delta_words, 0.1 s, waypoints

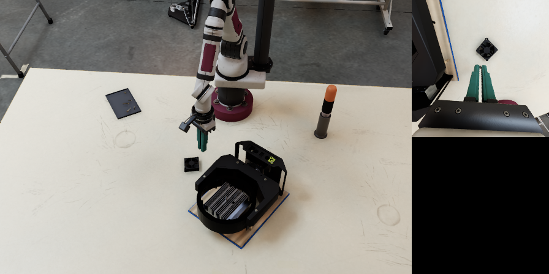R -18 1177 1048, -2 100 -1, -66 -1 75, 5. Camera 1267, 0 73 68, 100 0 0

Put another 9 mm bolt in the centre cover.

R right 16 up 21 near 12 ccw 4 close 5
